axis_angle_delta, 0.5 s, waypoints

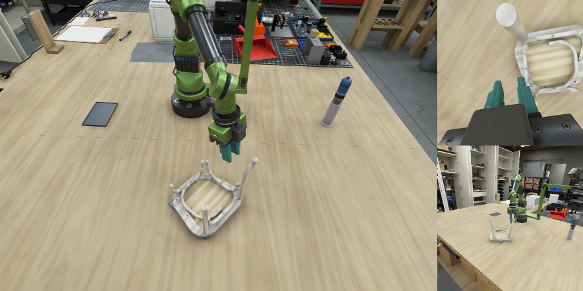R 394 155 146, 4 15 -99, 76 -64 -7, 26. Camera 835 110 656, -68 1 -73, -2 100 3

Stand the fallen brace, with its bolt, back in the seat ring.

position: 9.6 -12.8 -5.3; rotation: -0.19 0.20 -0.96 21.5
